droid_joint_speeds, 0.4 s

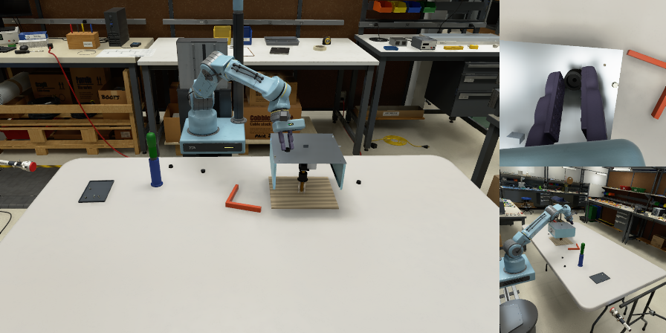R joints -12 51 40 57 -69 61 -156, 733 331 242, 56 13 -82, 23 -97 0, 17. Torso joints 431. Base. Camera 1882 163 811, -87 4 -49, 4 100 1

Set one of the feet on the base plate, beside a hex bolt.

[0.12, 0.03, 0.02, 0.07, 0.04, -0.10, -0.03, 1.00, 0.000, 0.000, 0.000, 0.000]
